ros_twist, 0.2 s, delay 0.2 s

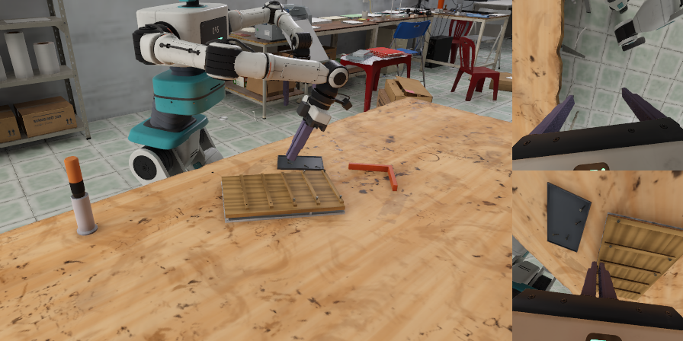R 486 -233 84, -38 -14 -91, 48 -87 -7, 6. L 376 299 62, 0 1 -100, -97 23 0, 116. Base. Camera 751 -1279 580, -30 84 -45, 94 34 0

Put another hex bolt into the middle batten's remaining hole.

right_twist: {linear: {x: -0.003, y: -0.023, z: -0.051}, angular: {x: -0.11, y: 0.14, z: -0.01}}
right_gripper: {position: 0.000}
left_twist: {linear: {x: 0.000, y: 0.000, z: 0.000}, angular: {x: 0.00, y: 0.00, z: 0.00}}
left_gripper: {position: 0.116}
cmd_vel: {linear: {x: 0.000, y: 0.000}, angular: {z: 0.00}}
